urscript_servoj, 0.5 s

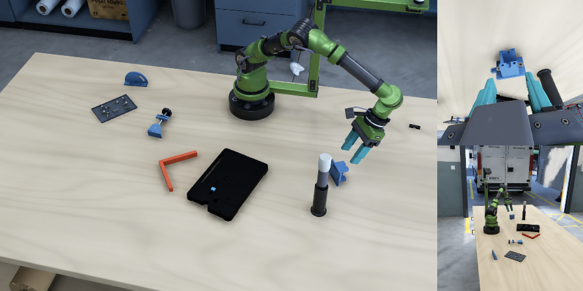R joints -50 44 21 77 -66 98 -70, 281 374 104, 23 -39 -89, 86 51 0, 52. Camera 1487 334 1287, -68 -22 -70, -26 97 -5
servoj([-0.8707, 0.7687, 0.3740, 1.3450, -1.1488, 1.7076, -1.2246])
rq_move(115)

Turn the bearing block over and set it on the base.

servoj([-1.0070, 0.9405, 0.3401, 1.1654, -1.4612, 2.0455, -1.3247])
